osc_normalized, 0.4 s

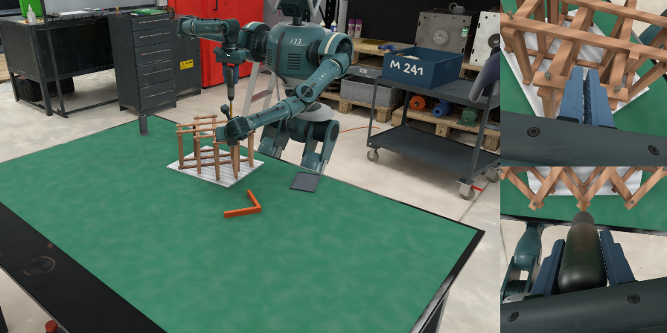R 353 -88 342, 0 0 -100, 33 -94 0, 34. L 538 53 186, -47 -71 -52, -83 56 -1, 4. Base. Camera 1646 1099 821, -69 -57 -44, -64 76 1

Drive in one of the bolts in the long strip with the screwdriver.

[-0.015, 0.194, 0.057, 0.000, 0.000, 0.000, 0.99, 0.002, 0.003, -0.001, -0.002, -0.003, 0.011, 0.87, 0.000, 0.000, 0.000]
